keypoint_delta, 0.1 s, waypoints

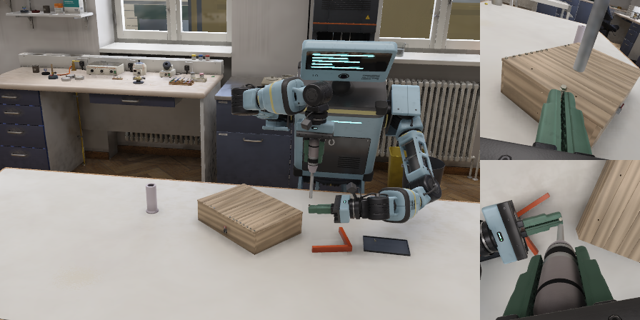R 236 575 1483, -1 100 -3, -97 0 25, 32. L 242 750 1475, -96 15 25, 25 -1 97, 2. Base. Camera 1643, 0 37 93, 100 -1 0

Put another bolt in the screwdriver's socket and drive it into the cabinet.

R498500500470500508532500491 L499500500499502496501502505 B500500500
